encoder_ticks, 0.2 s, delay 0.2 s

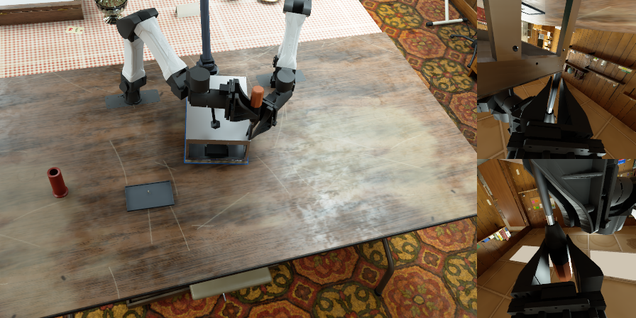R joints 27 8 113 -30 45 -2, 442 29 1006, 31 95 -1, -95 31 -2, 36. L joints 26 5 137 -45 62 -3, 443 31 903, 59 -80 -10, 81 59 0, 17. Camera 1401 -410 2071, -58 25 -78, 29 95 9
2354,2134,3339,1704,2557,2030,36,2339,2107,3603,1532,2754,2016,17

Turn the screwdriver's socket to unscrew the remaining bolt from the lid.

2354,2134,3339,1704,2558,2030,26,2268,2169,3523,1579,2507,1966,17
